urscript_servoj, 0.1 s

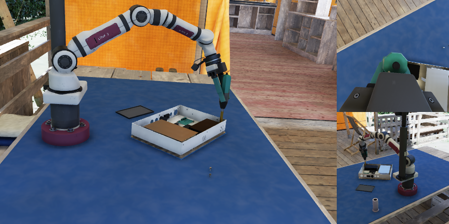R joints -17 53 58 -44 64 50, 598 93 155, 37 -28 -88, -59 -81 1, 34. Camera 283 -1167 557, 7 93 -35, 100 -5 8
servoj([-0.3050, 0.9327, 1.0138, -0.7751, 1.1118, 0.8671])
rq_move(147)

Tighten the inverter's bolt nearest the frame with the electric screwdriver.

servoj([-0.3056, 0.9296, 1.0050, -0.7770, 1.1269, 0.8572])
rq_move(254)
